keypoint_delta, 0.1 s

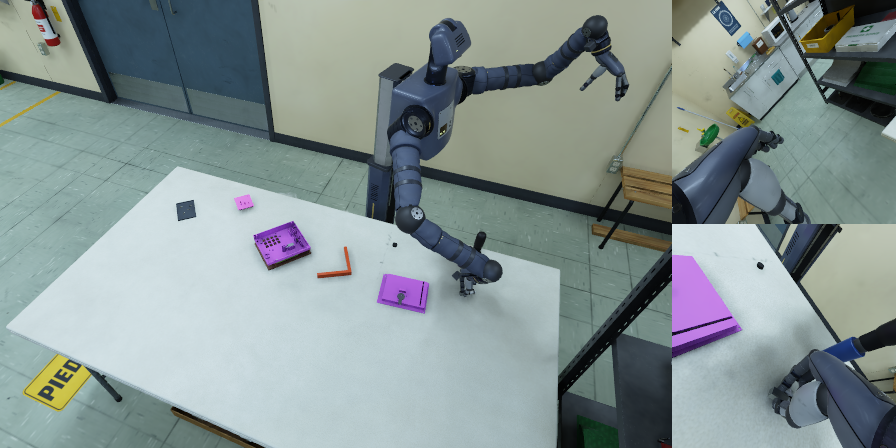R 470 1265 897, 2 99 -16, -11 16 98, 1, tips 15 35 124, 16 57 125, 6 45 63, -10 43 56, -22 42 51. L 935 725 1364, 0 100 0, -81 0 59, 96, tips 15 12 123, 21 -106 124, 4 -106 125, -13 -107 122, -28 -104 102. Base. Camera 2042, 0 71 70, 100 0 0

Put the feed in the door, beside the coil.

R500491501500501504501500495t502512496i502488496m500500500r500500500l500500500 B500500500
